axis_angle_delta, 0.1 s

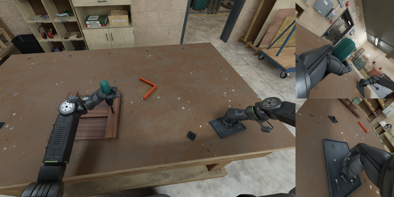R 418 -447 1, 0 0 -100, 52 85 0, 0, tips 15 34 90, 16 45 91, 5 37 53, -9 36 47, -18 35 43. L 527 65 186, -27 -96 4, -96 26 -11, 0, tips 14 -25 105, 17 -31 98, 5 -36 69, -8 -32 67, -20 -31 65. Base. Camera 128 -12 595, 65 -8 -75, -12 -99 0

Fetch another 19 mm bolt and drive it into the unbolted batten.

right position: 0.1 0.0 0.7; thumb: 0.0 0.3 -0.1; index: 0.0 -0.3 -0.1; middle: 0.0 0.0 0.1; ring: 0.0 -0.1 0.1; little: 0.0 -0.1 0.1
left position: 0.0 0.1 -0.4; rotation: -0.59 0.80 0.12 1.2; thumb: 0.3 -2.1 -0.6; index: 0.3 1.4 -1.1; middle: 0.0 -0.1 -0.6; ring: 0.0 -0.2 -1.2; little: 0.2 -0.2 -1.5
base: 0.0 0.0 0.0
